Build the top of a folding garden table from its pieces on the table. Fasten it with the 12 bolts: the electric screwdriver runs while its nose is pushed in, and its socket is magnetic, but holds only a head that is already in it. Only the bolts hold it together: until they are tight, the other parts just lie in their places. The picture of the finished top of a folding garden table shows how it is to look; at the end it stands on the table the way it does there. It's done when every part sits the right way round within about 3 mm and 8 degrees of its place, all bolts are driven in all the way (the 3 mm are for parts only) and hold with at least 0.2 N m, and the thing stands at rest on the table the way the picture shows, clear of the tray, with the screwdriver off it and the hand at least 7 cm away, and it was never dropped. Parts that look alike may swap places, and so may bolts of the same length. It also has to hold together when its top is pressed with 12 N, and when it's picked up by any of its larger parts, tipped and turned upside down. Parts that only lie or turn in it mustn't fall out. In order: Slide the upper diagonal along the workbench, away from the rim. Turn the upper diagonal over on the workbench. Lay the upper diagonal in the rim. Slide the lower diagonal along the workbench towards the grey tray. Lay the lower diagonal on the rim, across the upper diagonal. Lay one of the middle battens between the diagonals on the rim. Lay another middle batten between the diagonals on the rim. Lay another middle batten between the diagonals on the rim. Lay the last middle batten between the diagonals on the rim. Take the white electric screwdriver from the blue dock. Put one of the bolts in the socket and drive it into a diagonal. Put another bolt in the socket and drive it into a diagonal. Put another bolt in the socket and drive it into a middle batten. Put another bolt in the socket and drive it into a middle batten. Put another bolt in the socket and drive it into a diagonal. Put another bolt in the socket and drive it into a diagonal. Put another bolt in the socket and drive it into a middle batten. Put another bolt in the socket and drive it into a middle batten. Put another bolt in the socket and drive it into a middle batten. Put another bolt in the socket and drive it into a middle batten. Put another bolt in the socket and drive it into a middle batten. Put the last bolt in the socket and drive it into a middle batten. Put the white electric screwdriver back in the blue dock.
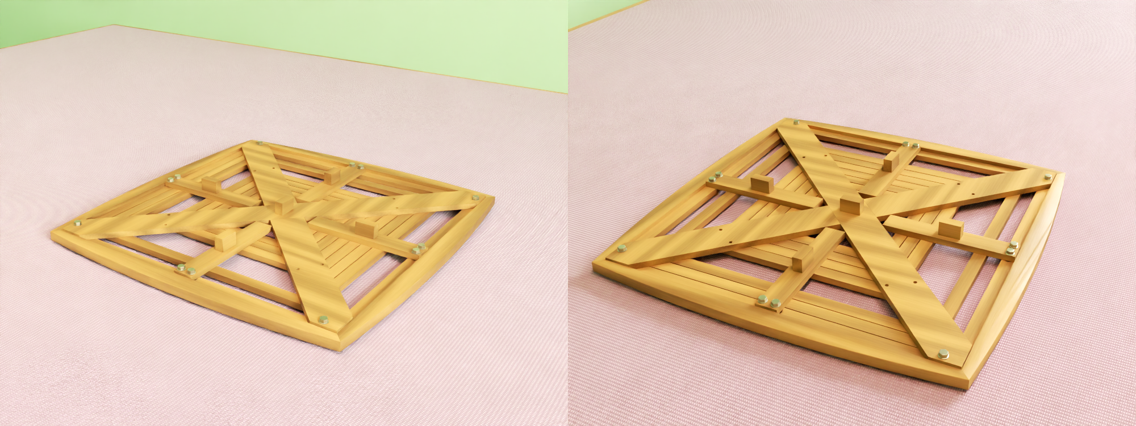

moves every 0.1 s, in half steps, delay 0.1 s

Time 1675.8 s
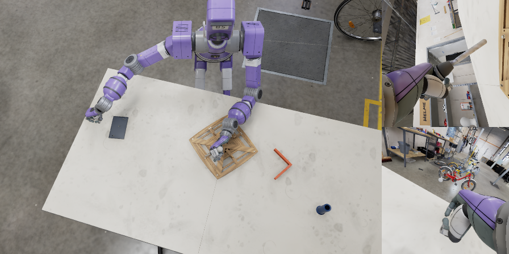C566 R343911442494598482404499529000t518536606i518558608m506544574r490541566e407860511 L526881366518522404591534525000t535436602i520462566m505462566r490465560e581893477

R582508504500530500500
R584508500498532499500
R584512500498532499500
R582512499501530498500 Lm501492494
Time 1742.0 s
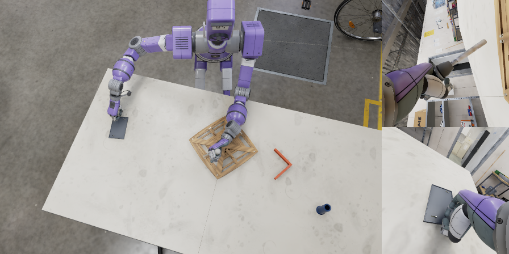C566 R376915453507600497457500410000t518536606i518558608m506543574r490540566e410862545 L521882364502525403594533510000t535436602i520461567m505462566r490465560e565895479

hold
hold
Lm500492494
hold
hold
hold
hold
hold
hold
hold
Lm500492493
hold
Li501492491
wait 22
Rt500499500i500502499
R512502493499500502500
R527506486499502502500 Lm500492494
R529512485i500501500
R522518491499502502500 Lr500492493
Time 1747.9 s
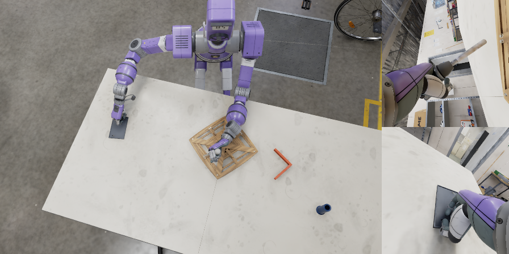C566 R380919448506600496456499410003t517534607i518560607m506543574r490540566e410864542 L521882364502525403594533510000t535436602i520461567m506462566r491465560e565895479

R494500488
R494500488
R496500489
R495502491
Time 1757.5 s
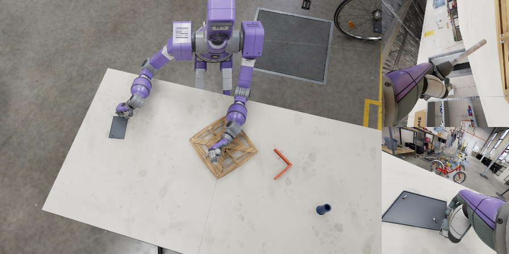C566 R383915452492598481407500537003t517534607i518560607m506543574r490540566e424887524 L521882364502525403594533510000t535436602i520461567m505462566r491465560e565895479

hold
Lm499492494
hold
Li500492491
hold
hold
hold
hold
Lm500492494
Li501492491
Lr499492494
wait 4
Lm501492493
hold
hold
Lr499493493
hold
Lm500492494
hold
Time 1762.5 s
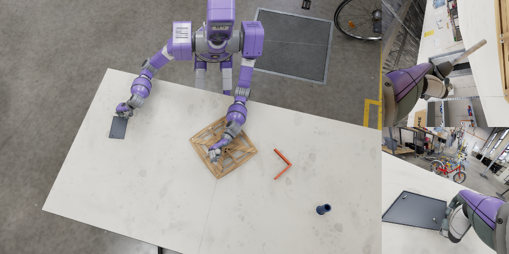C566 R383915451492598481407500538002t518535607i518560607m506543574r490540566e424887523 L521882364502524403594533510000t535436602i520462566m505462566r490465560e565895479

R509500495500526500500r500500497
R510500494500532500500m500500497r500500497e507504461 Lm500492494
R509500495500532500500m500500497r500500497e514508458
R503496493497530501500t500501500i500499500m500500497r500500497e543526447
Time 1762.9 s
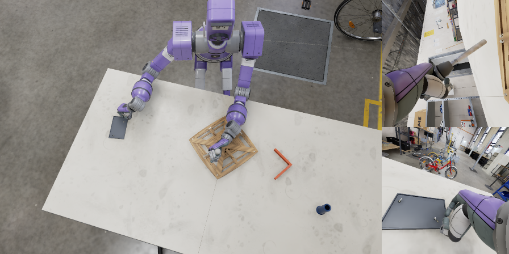C566 R384915451488598483417500556000t518538605i519557606m506543571r490540563e426889516 L521882364502525403594533510000t535436602i520462566m505462566r490465560e565895479

R504496491497526501500i500499500m500500497r500500497e607558414 Li501492491r499492494
R511502496502528501500t500501500i500499500m500500497r500501497e622550403
R517506497504532500500t500498501i500501501m500500503r500500506e586520417
R512502494502536501500r500499506e550498433
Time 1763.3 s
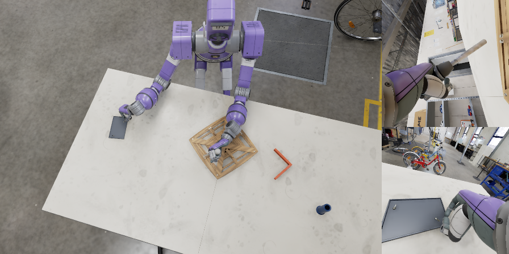C566 R386915449485598485431500572000t518538605i519556607m506543568r490541560e446897499 L521882363502525403594533510000t535436602i520462566m505462566r490465560e565895479

R509502495500538500500r500499506e540490435
R509502495502538501500t500499501m500500502r500500502e539486437
R510500494502536501500m500500502e536480438
R510500494502532501500m500500502e529480448 Lm501492494
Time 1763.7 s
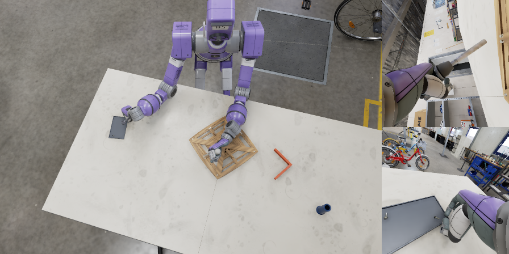C566 R388916448482598490452500588000t518536606i519557608m506543572r490540566e454894486 L521882364502525403594533510000t535436602i520462566m505462566r490465560e565895479

R509500495500528500500m500500502
R505500498500518500500e512488475
hold
hold
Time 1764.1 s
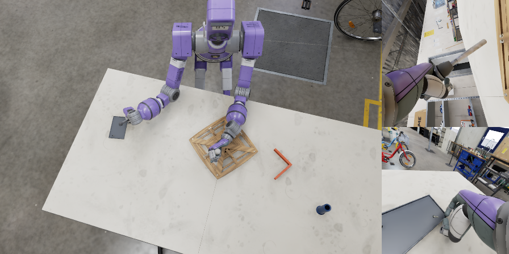C566 R389916448481598493465500594000t518536607i519557608m506543574r490540566e456891480 L521882364502525403594533510000t535436602i520462567m506462566r490465560e565895479

hold
Lm499492494
hold
hold
Lr500492494
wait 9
Li500492491r499492494
hold
hold
Lm501493493
hold
Li501492491
hold
hold
Lm500492494
hold
hold
hold
Lm499492494
hold
hold
hold
R494500499i500501500
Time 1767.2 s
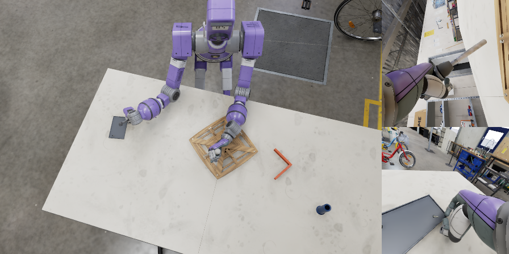C566 R389916448481598493465500594000t518536607i519557608m506543574r490540566e457891480 L521882364502525403594533510000t535436602i520461567m505462566r490465560e565895479

R478504494
R469508492502498501500e489484486 Lr499493493
R475514492
R487518496e505494489
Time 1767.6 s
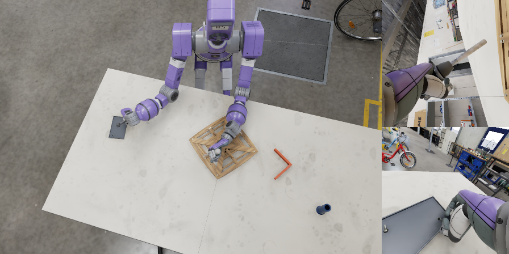C566 R384917447481598493464499593000t518536607i519558608m506543574r490540566e455890478 L521882364502524403594533510000t535436602i520461567m505462566r490465560e565895479

R496516500 Li501492491
R500510500 Lm500492493
R500506500
hold
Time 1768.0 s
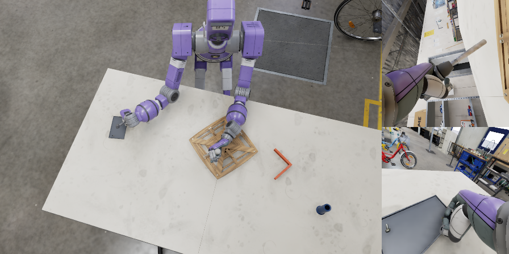C566 R383920446480598493464499593000t518536607i519558607m506543574r490540566e455889477 L521882364502525403594533510000t535436602i520462567m505463566r490465560e565895479

Lm501492494
Ri499500501
hold
hold
hold
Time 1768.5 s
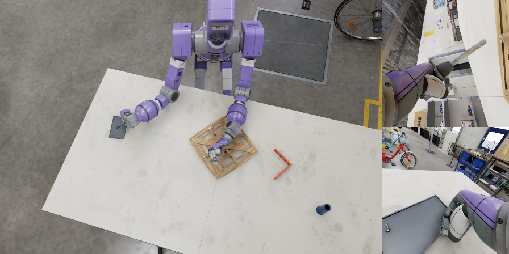C566 R383920446480598493464499593000t518536607i518558608m506543574r490540566e455889477 L521882364502524403594533510000t535436602i520461567m506462566r490465560e565895479

Lr500492494
Lm499492494
Ri500499500
Rt500501499i500498499r500500499
Rt501503498i501496498m500500498r500500497 Lr499492494
Rt501504498i501496498m500500497
Rt500504498m500500497r500500497
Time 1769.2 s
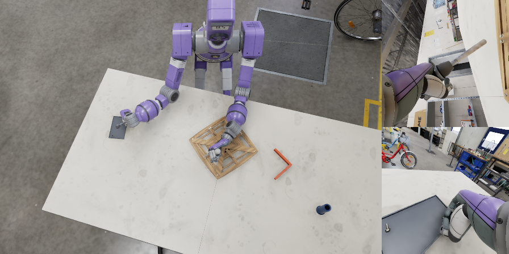C566 R383920446480598493464499593000t518537606i519556607m506543573r490540565e455889477 L521882364502525403594533510000t535436602i520461567m505462566r491465560e565895479

Ri500498499m500500497r500500497
Rt500502499m500500497r500500497
Ri500498499m500500497r500500497
R500502500t500503499m500500497r500500497
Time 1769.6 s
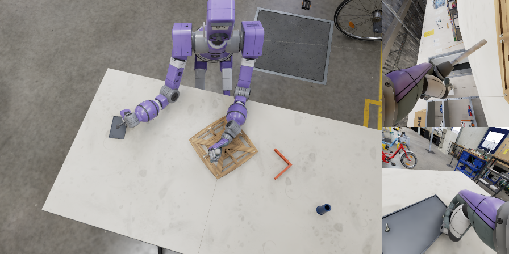C566 R383920446481598493464499593000t518540605i519554606m506543569r490540561e455889477 L521882364502525403594533510000t535436602i520461567m505462566r490465560e565895479

Rm500500497
Ri500498500m500500497r500501498
Rm500500497r500501498
Ri500499501m500501498r500501499 Lm501492493
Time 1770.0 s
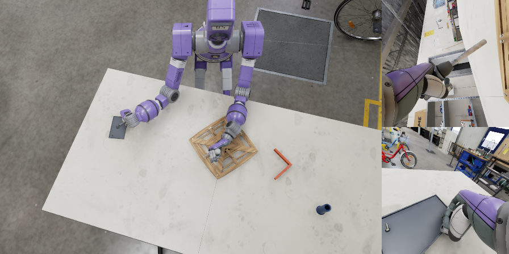C566 R383920446480598493464499593000t518540605i519553606m506543565r490541558e455889477 L521882364502524403594533510000t535436602i520461567m505462566r490465560e565895479

Rr500502499
Rm500501501r500501500
Rr500501501
Lm500492494
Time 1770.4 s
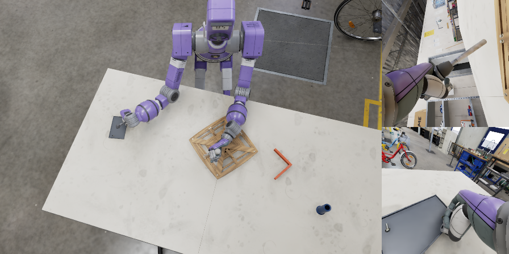C566 R383920446480598493464499593000t518540605i519553606m506544564r490542557e455889477 L521882364502524403594533510000t535436602i520461567m506462566r490465560e565895479

Rm500500501
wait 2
Re511496490 Lm499492494
hold
Rt501503499
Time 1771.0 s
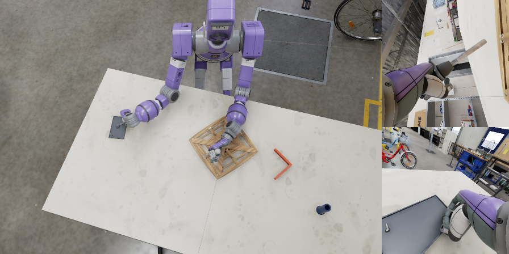C566 R383920446480598493464499593000t518540605i519553606m506544565r490543558e456889476 L521882364502524403594533510000t535436602i520461567m506462566r490465560e565895479

Rt500502500i500499500
hold
hold
Ri500498500
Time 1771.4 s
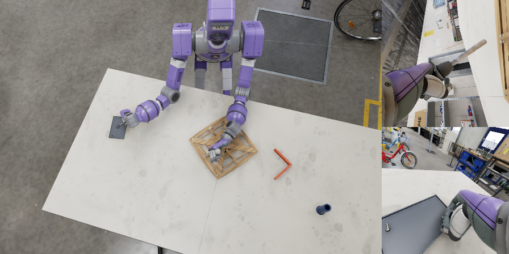C566 R383920446480598493464499593000t517541605i519553606m506544565r490543558e457888476 L521882364502524403594533510000t535436602i520461567m505462566r490465560e565895479

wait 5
Lm500493493
hold
hold
Lm501492494
hold
hold
hold
hold
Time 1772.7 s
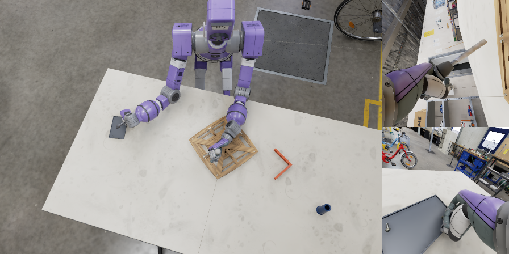C566 R383920446480598493464499593000t517540605i519553606m506544565r490543558e457888476 L521882364502524403594533510000t535436602i520461567m505462566r490465560e565895479

hold
Lm499492494
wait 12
Lr499493493
Lm501493493
hold
hold
hold
Lm500492494
Lr499492494
hold
hold
hold
Lm499492494
hold
hold
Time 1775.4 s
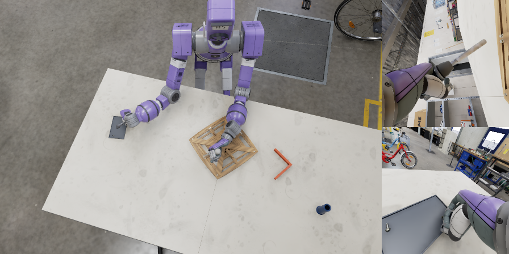C566 R383920446480598493464499593000t517540605i519553606m506544565r490543558e457888476 L521882364502524403594533510000t535436602i520461567m505462566r491465560e565895479

hold
hold
hold
hold
Lm500492494
hold
hold
hold
Lr500492494
hold
hold
hold
hold
hold
Lm501492494
hold
hold
hold
hold
hold
Lm499492493r499492494
hold
hold
Li500492491
hold
hold
hold
Li501492491
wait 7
R499502502 Lm501492494
R499496502
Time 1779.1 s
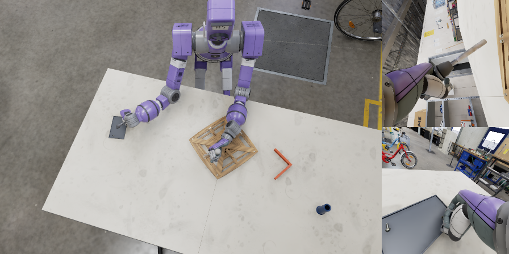C566 R383920446480598493464499593000t517540605i519553606m506544565r490543558e457888476 L521882364502524403594533510000t535436602i520461567m505462566r490465560e565895479

R500488500
R500482500t501503499 Li501492491
R500484500t501504498i501497498
Rm500500499r500500499
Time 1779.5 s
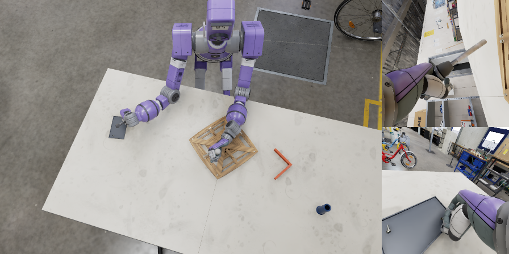C566 R383917446481598493464499593000t518541605i519553607m506544565r490543558e457888475 L521882364502524403594533510000t535436602i520461567m506462566r490465560e565895479

R500504500m500501498r500500498 Lm499492494
Ri500497499 Lr499493493
hold
Rm500500499
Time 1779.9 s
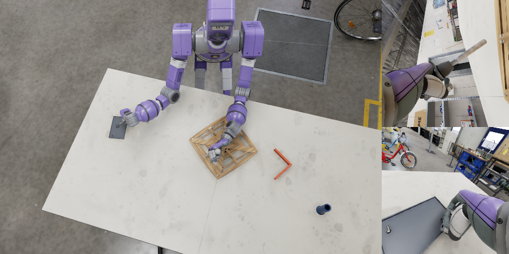C566 R383917446481598493464499593000t518541605i519552607m507545563r490543556e457888475 L521882364502525403594533510000t535436602i520461567m505462566r490465560e565895479

Rr500501500
hold
hold
hold
hold
Lm500493493
hold
hold
hold
hold
Lr499492494
hold
hold
Lr500492494
Lm501492494
hold
hold
Lm500492494
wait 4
Lr499492494
Lm499492494
hold
hold
hold
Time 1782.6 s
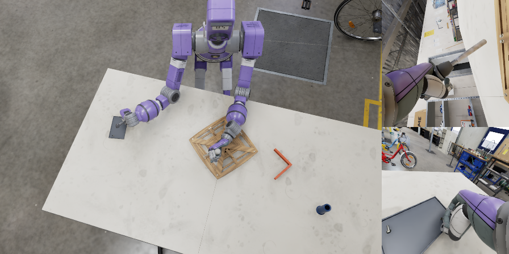C566 R383917446481598493464499593000t518541605i519552607m507545563r490543556e457888475 L521882364502525403594533510000t535436602i520461567m506462566r490465560e565895479

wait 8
Lm500492494
hold
hold
hold
hold
hold
Lm501493493
hold
hold
hold
hold
Lm500492494
hold
hold
Li501492490
Lm499492494
hold
hold
hold
hold
hold
hold
Lr499493493
hold
hold
hold
Li501492491
Lm500492493
hold
hold
Lr499492494
Lm501492494
hold
hold
hold
Lm500492494
hold
hold
hold
Li500492491m499492494r500492494
hold
hold
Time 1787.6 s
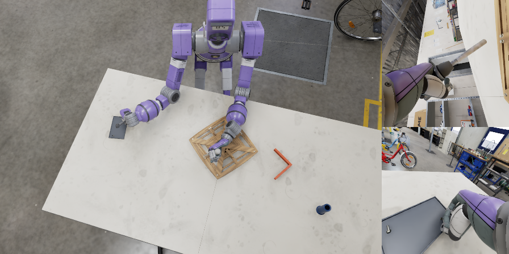C566 R383917446481598493464499593000t518541605i519552607m507545563r490543556e457888475 L521882364502525403594533510000t535436602i520461567m505462566r491465560e565895479

hold
hold
Li501492491
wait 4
Rt500500499i500500499m500500502r500498503
Rt500497501i500504501m500499508r500499505
Rt500495501i499505501m500499507r500497509 Lm501492493r499492494
hold
Rm500500502
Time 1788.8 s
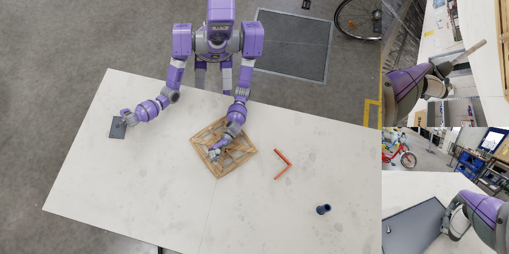C566 R383917446481598493464499593000t518538606i519556608m507544569r490541563e457888475 L521882364502525403594533510000t535436602i520461567m506462566r491465560e565895479

R500502500500496500500m500500502r500500502
R502504501500486500500m500500502
R501506503498482499500m500500502 Lm500492494
R501508503m500500502
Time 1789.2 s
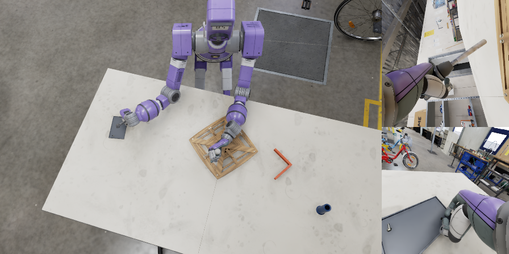C566 R384918446481598492458499591000t518536606i518558608m507544572r490540566e458890477 L521882364502525403594533510000t535436602i520461567m506462566r490465560e565895479

R499508502
R500506500m500500502
R500504500 Lm499492494
hold
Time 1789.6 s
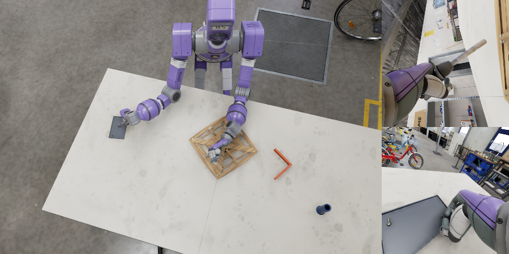C566 R384919446482598491456500590000t518536606i518558608m507544574r490540566e458890478 L521882364502525403594533510000t535436602i520461567m506462566r490465560e565895479

Li501492491
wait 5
R500502500 Lm500493493
hold
hold
Rt500499500
Rt500502499i500498499m500500499r500500499
Rt500504498i501496498m500500497r500500497
Ri501496498 Lm501492494
R498500499t500503499m500500497r500500497
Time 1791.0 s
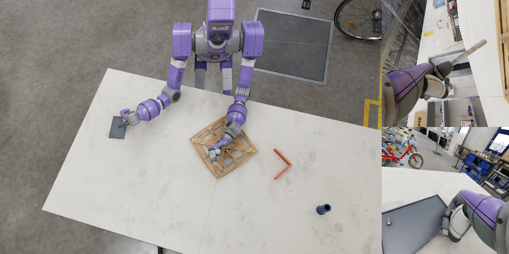C566 R384920446482598491456500590000t518537606i519556607m507544573r490540565e458890478 L521882364502525403594533510000t535436602i520461567m505463566r490465560e565895479

R496500498t500502499i500498499m500500497r500500497
R500500500t500498501i499503502m499500502r500500503
Rt500498502i499503502m499499503
Lr499493493
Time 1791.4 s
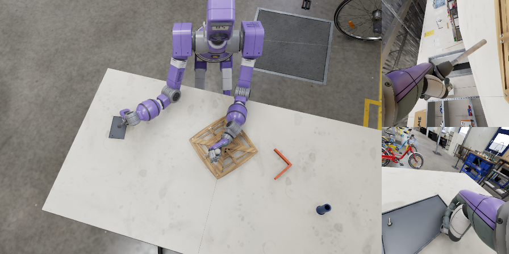C566 R383920446482598491456500590000t518540605i519554606m507544570r490540562e458890478 L521882364502525403594533510000t535436602i520461567m506462566r490465560e565895479

Rm500500502 Lm500492494
hold
Lm499492494
Rt499499501
Rt499498501
hold
Rt499496500i500502500
hold
R500496500
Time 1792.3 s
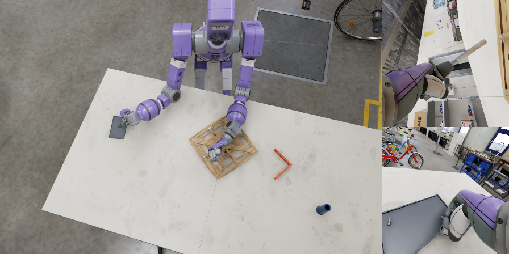C566 R383920446482598491456500590000t518538606i519556607m506543574r490540566e458890478 L521882364502525403594533510000t535436602i520461567m505462566r490465560e565895479

R500486500500498500500t500497501 Lr500492494
R499480502500492500500t500499501
R498484504500486500500t501501500
R497490505500478500500
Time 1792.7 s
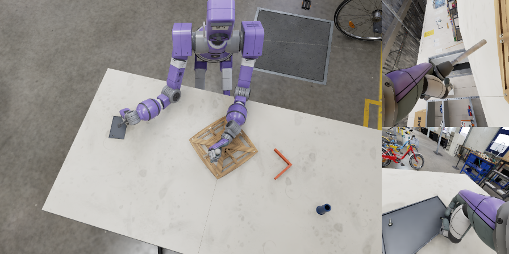C566 R383917447482598490453500588002t517534607i519558607m506543574r490540566e458891478 L521882364502525403594533510000t535436602i520461567m505462566r491465560e565895479

R496492505500474500500
R496494505502474501500t500501500
R496496505500476500500
R498498504500484500500 Lm501492493r499492494
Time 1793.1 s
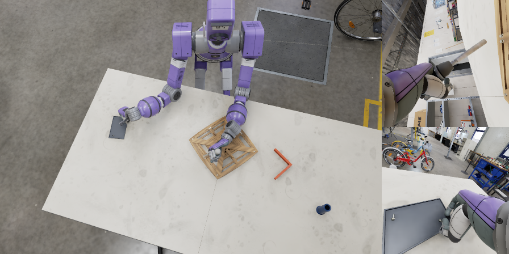C566 R383916447484598488438500578000t518536606i519558607m506543574r490540566e459894483 L521882364502525403594533510000t535436602i520461567m505462566r491465560e565895479

hold
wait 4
Lm499492494
hold
hold
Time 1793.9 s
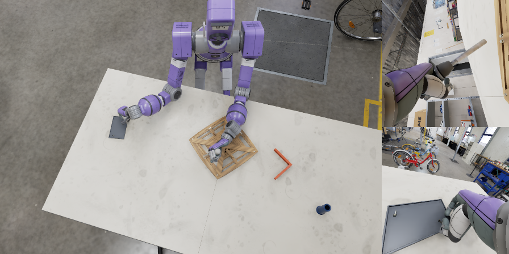C566 R383915448485598487434500575000t518536606i519558607m506543574r490540566e459895484 L521882364502525403594533510000t535436602i520461567m506462566r490465560e565895479

hold
hold
hold
hold
hold
hold
hold
hold
hold
hold
Lm501492493
hold
hold
hold
hold
hold
hold
Lm499492494
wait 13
Lm501493493
hold
hold
hold
hold
Lm500492494r499493493
hold
hold
hold
Lm499492494
hold
Lr499492494
hold
hold
hold
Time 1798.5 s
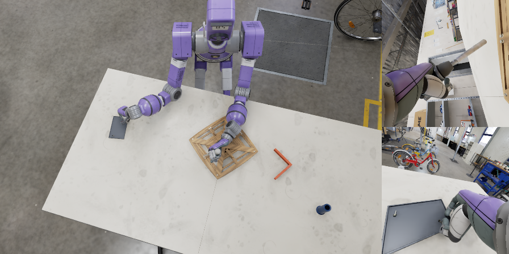C566 R383915448485598487434500575000t518536606i519558607m506543574r490540566e459895484 L521882364502525403594533510000t535436602i520461567m505462566r490465560e565895479

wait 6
R500502500500508500500 Lm501492494
R501502498500518500500
R503502495499528502500
R503504493499532502500
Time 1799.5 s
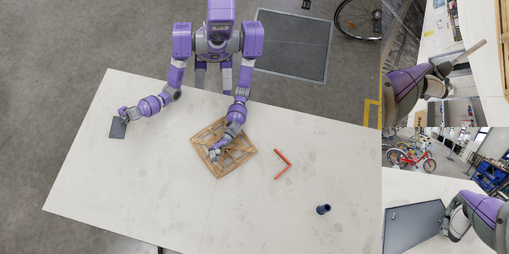C566 R383916447483598488443500582000t518536606i519558607m506543574r490540566e459893481 L521882364502525403594533510000t535436602i520461567m506462566r490465560e565895479

R503504495500530500500 Li500492491
R503504495500526500500 Lr500492494
R502510496500520500500
R502516496500512500500 Lm499493493
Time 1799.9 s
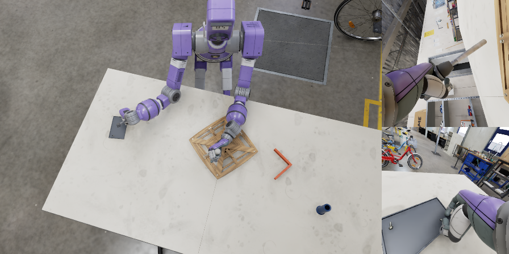C566 R383917446481598492460500592000t518536606i519558607m506543574r490540566e458889476 L521882364502525403594533510000t535436602i520461567m506462566r491465560e565895479

R501516498
R500512500 Li501492491
hold
hold
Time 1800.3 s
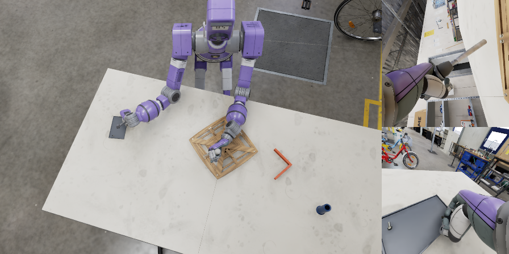C566 R383920446480598492462500592000t518536606i519558607m506543574r490540566e458889476 L521882364502525403594533510000t535436602i520461567m505463566r491465560e565895479

Lm500492494
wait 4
R500502500
hold
Lr499492494
Rt500499500
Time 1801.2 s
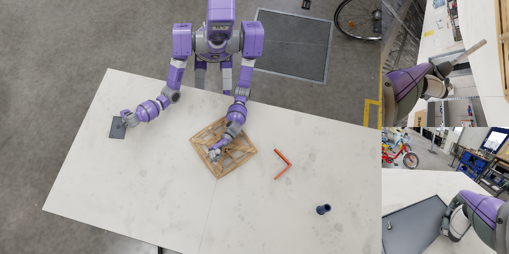C566 R383920446480598492462500592000t518536606i519558607m506543574r490540566e458889476 L521882364502525403594533510000t535436602i520461567m505462566r490465560e565895479

R500502500t500502499i500498499m500500499r500500499
Rt500504498i500496498m500500497r500500497
hold
Rm500500497r500500497
Rt500502499i500498500m500500497r500500497 Li501492491
Rm500500497 Lm501492494
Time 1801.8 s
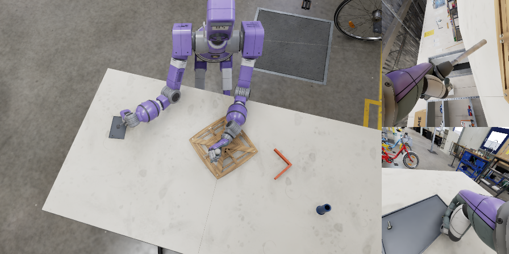C566 R383920446480598492462500592000t518540605i519554606m506543570r490540562e458889476 L521882364502525403594533510000t535436602i520461567m505462566r490465560e565895479

R500502500i500498500m500500497r500500497
Rt500503499m500500497r500500497
Ri500497499m500500497
Rm500500497r500501498
